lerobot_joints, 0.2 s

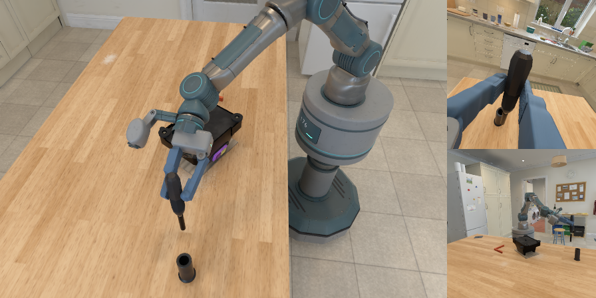R joints -14 43 74 91 36 72, 808 349 312, 56 75 -36, 80 -60 0, 28. Torso joints 106. Base. Camera 839 730 858, -25 -62 -74, -93 37 0
{"j1.pos": -14.3, "j2.pos": 43.0, "j3.pos": 74.3, "j4.pos": 91.3, "j5.pos": 36.0, "j6.pos": 71.9, "grip.pos": 31, "t1.pos": 105.8, "forward.pos": 0.0, "left.pos": 0.0, "turn_left.pos": 0.0}

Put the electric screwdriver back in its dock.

{"j1.pos": -16.7, "j2.pos": 47.4, "j3.pos": 68.8, "j4.pos": 92.0, "j5.pos": 34.8, "j6.pos": 72.4, "grip.pos": 16, "t1.pos": 105.9, "forward.pos": 0.1, "left.pos": 0.1, "turn_left.pos": 0.0}
